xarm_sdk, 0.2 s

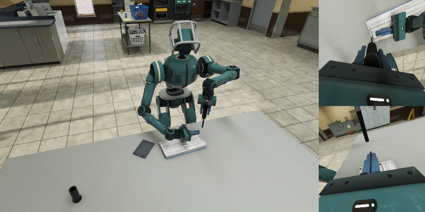R 499 -43 96, 0 99 -15, 100 0 0, 2. L 495 -10 261, 0 0 -100, -50 -87 0, 35. Base. Camera 1366 -572 999, -79 23 -57, 28 96 0
right.set_servo_cartesian([499.2, -43.1, 95.8, -179.4, -81.5, 89.6])
right.set_gripper_position(13)
left.set_servo_cartesian([495.2, -9.5, 260.7, -179.8, 0.2, -30.1])
left.set_gripper_position(268)
base.move(0.0, 0.0, 0.0)

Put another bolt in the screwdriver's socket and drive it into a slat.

right.set_servo_cartesian([499.1, -32.0, 95.7, -179.6, -81.7, 89.9])
right.set_gripper_position(0)
left.set_servo_cartesian([493.9, -15.8, 260.7, -179.9, 0.2, -30.1])
left.set_gripper_position(0)
base.move(-0.1, -0.2, 0.0)
